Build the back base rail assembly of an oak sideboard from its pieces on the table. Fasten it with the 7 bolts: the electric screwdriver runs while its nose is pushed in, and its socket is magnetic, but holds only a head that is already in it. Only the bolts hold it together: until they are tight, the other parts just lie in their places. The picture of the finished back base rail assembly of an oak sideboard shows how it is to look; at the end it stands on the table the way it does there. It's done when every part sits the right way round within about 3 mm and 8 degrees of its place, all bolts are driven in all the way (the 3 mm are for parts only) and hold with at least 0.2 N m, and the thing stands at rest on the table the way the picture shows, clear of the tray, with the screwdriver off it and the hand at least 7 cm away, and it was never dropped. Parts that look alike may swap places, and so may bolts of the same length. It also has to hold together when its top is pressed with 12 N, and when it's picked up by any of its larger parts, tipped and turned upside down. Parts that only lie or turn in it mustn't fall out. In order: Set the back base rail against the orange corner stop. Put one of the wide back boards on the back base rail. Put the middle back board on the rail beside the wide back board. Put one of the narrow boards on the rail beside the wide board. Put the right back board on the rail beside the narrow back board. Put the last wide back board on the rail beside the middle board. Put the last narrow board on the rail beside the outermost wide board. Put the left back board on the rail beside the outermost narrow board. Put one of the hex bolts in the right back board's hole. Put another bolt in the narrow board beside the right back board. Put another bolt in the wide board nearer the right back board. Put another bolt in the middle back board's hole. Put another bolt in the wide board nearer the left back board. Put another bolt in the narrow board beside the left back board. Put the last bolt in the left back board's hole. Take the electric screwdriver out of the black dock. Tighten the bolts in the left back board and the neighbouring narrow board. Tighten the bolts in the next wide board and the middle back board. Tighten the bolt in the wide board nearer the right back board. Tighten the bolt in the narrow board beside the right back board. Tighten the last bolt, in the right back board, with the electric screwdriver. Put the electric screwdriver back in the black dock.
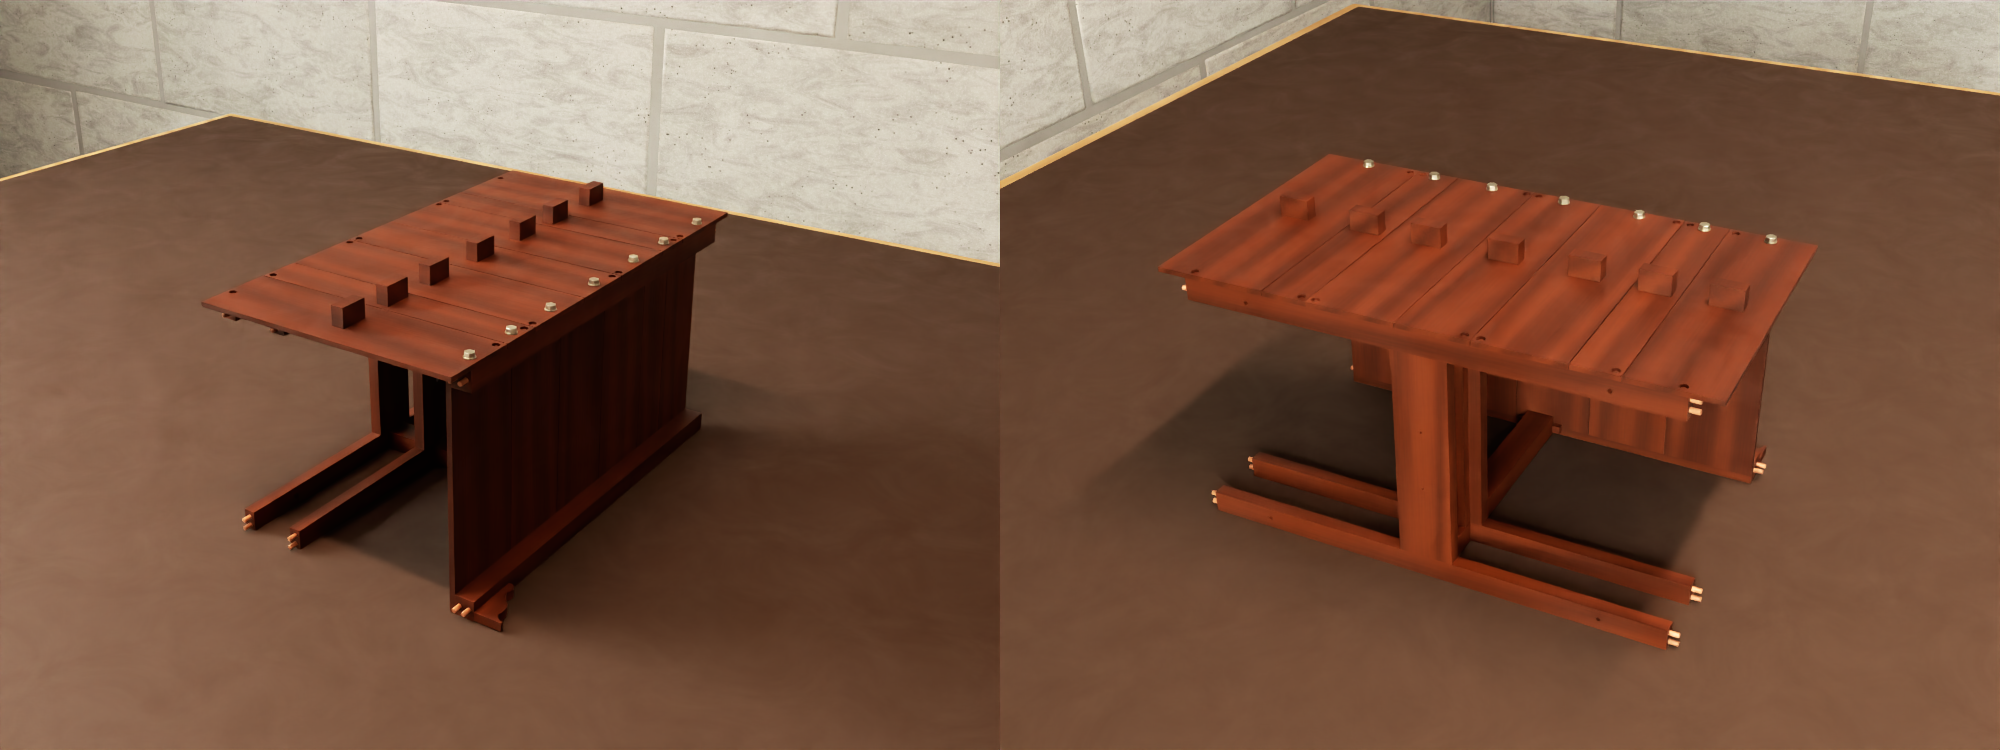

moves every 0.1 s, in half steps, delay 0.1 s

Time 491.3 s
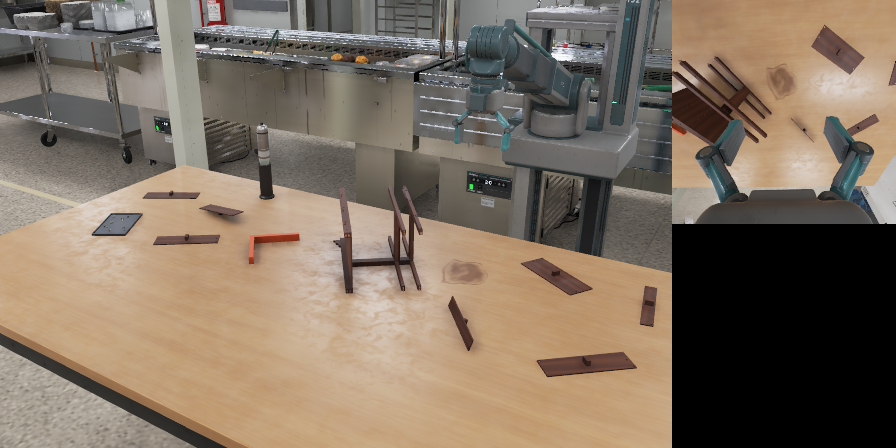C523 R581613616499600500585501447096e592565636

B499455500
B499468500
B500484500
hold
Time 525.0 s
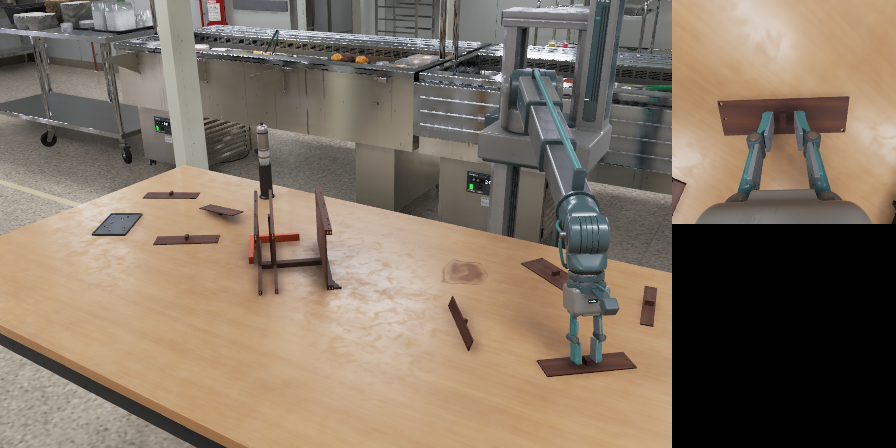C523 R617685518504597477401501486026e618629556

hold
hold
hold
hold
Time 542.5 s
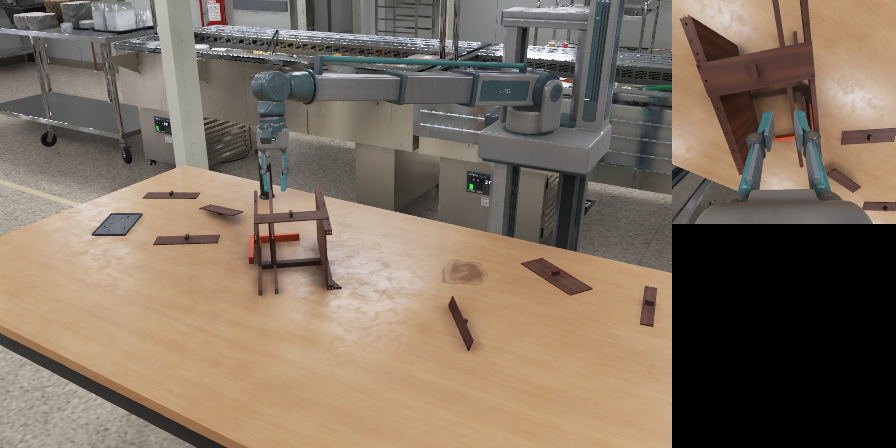C523 R461638629501598480400501503026e482586653

R419500630509532498500
R419500630509532498500
R417502629509532498500
R419506628509532498500
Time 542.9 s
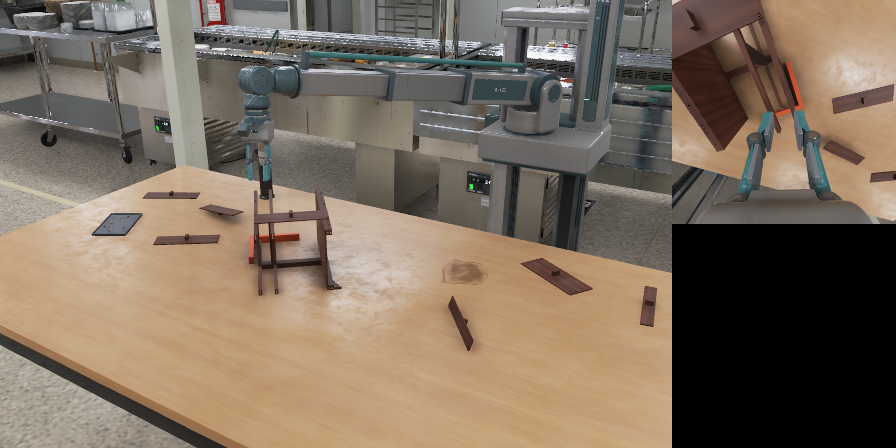C523 R449638648498599484402501520026e472586669

R419510628509532498500
R422518627509532497500
R421528629509532497500
R422540625509532497500
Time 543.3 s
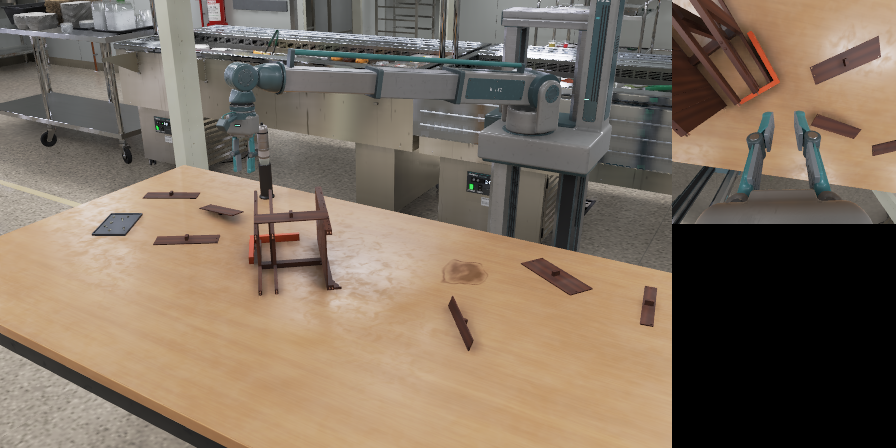C523 R437640668497599489407501536026e461586684

R424552619509532497500
R428564614509532497500
R431574609507532496500
R439586605507532496500
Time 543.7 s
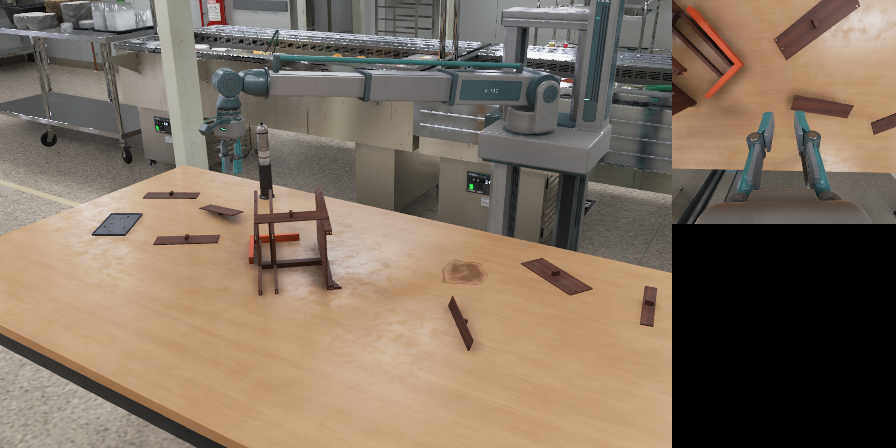C523 R425648686498600494414501551026e450592698

R444592600507532496500
R450598589507530496500
R456602575506526495500
R468590551505518497500
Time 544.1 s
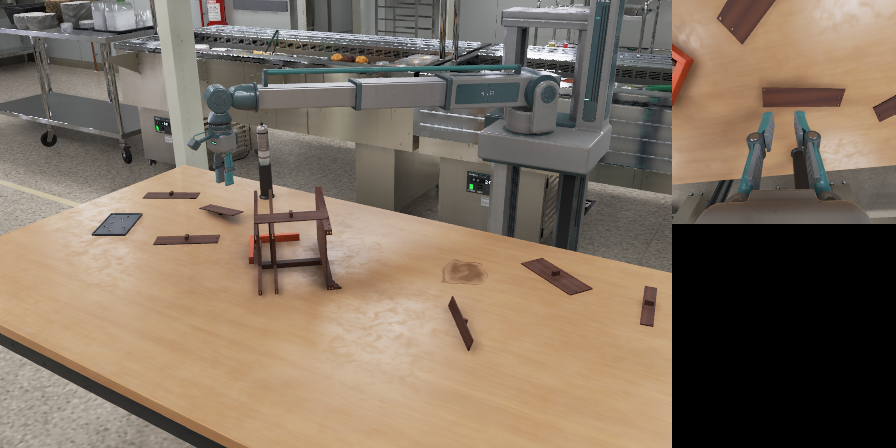C523 R417661701500600498424501565026e441604709

R482574532
R492548514502506501500
hold
hold
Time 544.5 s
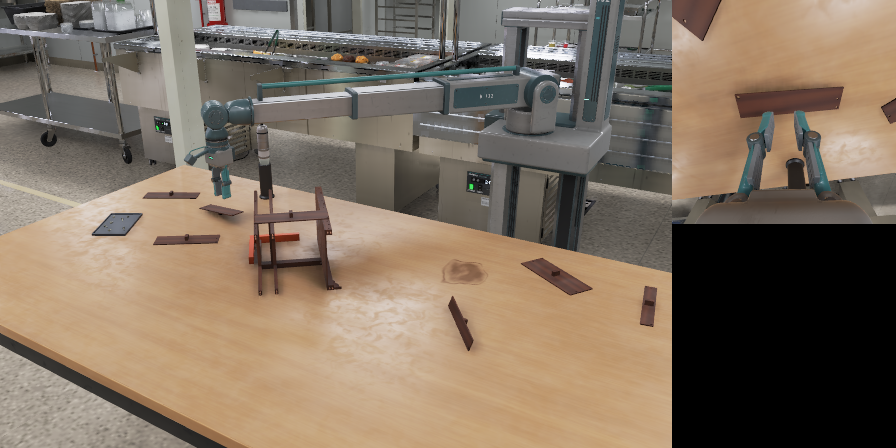C523 R414672706501600499428501569026e437616714

R500502500500500500500
hold
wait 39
R505498497500498500530
R528488490501492498500
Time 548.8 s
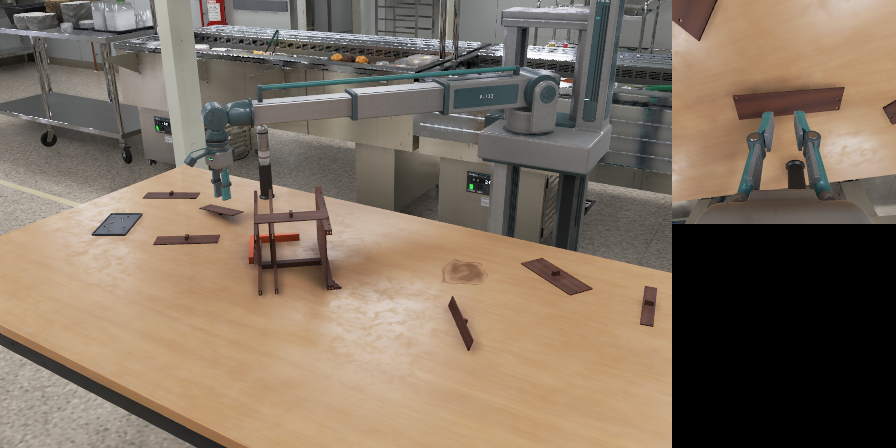C523 R413673706500600499428501570026e437617714

R554476479502484499500
R585464469505476497500
R603456464506470495500
R614450462506466495500
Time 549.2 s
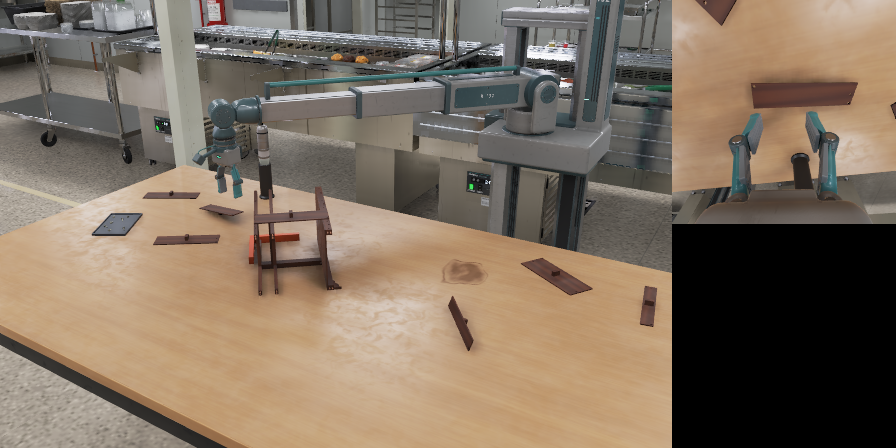C523 R422670703501600501423500563056e442614712

R619448461506466495500
R623448460506464495500
R625448461507466496500
R625450459507464496500
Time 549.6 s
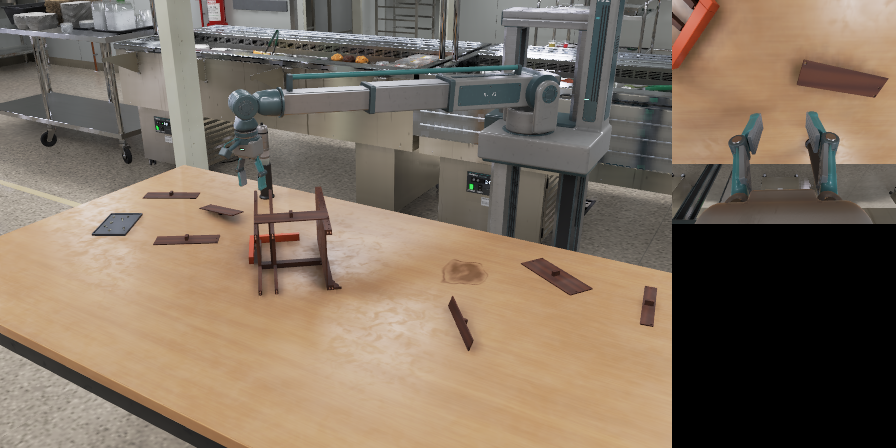C523 R440662697503600504412501548056e458607705

R626450457507464496500
R625448459507464496500
R626446463507466496500
R624448464507466498500
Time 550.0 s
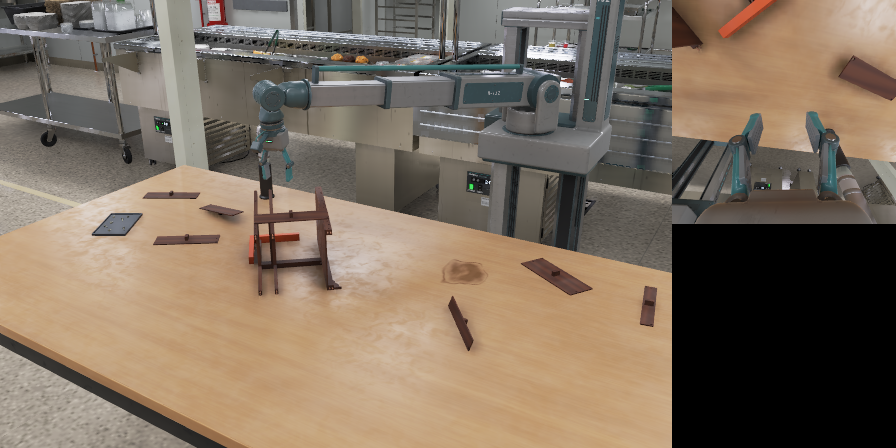C523 R459654691503600509405500531056e476601698

R621448466507466498500
R620450463509464498500
R619452461509466498500
R607458464507468498500
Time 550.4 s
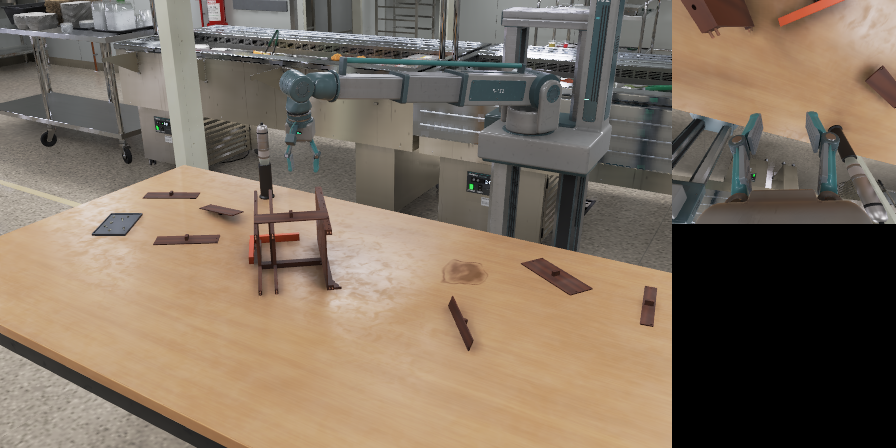C523 R477646685502599514401500513056e495594692

R588464470504474499500
R558478482
R530488490502492499500
hold
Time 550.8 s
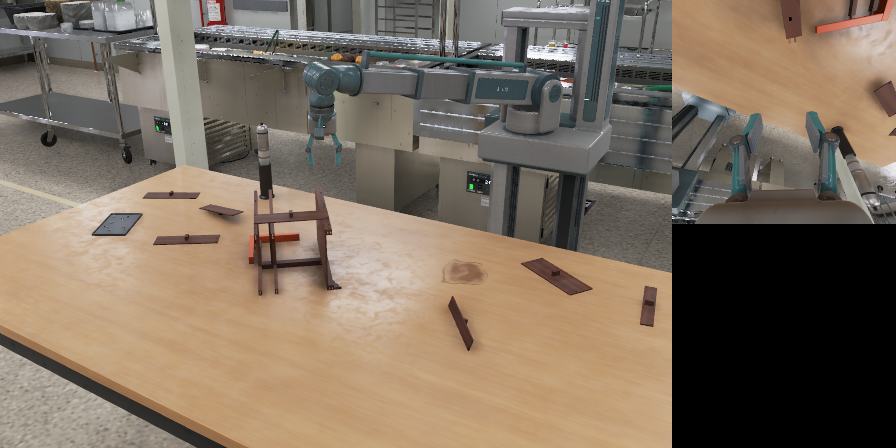C523 R490641681500599516400500500056e509589686

hold
hold
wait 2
B500499500
B500494500
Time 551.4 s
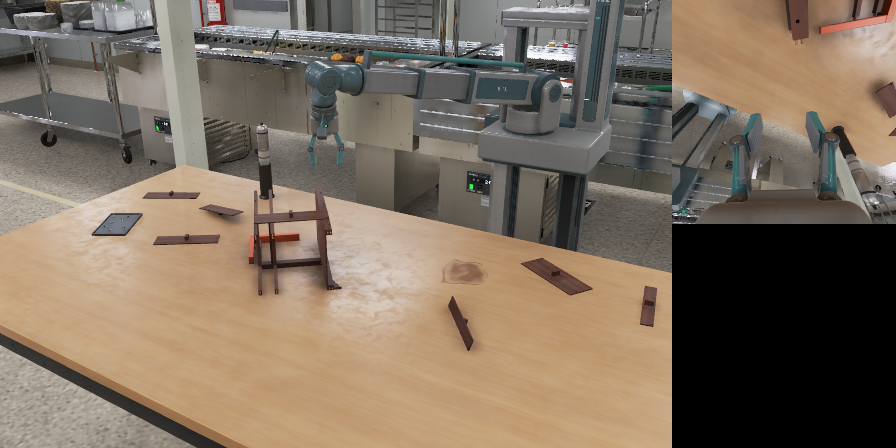C523 R491641681501599517400501500056e511589685

B500486500
B500478500
B500470500
B500463500
